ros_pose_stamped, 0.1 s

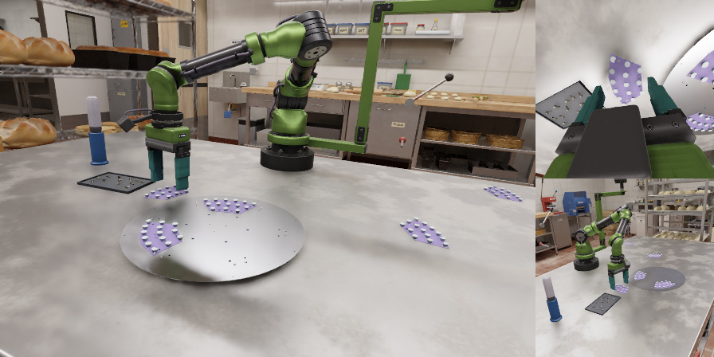R 386 -145 30, 1 0 -100, 22 98 0, 78. Camera 933 319 263, -88 -36 -30, -39 92 5
pose: {position: {x: 0.3858, y: -0.1455, z: 0.0296}, orientation: {x: 0.109, y: 0.994, z: 0.001, w: 0.005}}
gripper: {position: 0.0780}

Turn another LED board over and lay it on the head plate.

pose: {position: {x: 0.3868, y: -0.1453, z: 0.0276}, orientation: {x: 0.109, y: 0.994, z: 0.001, w: 0.005}}
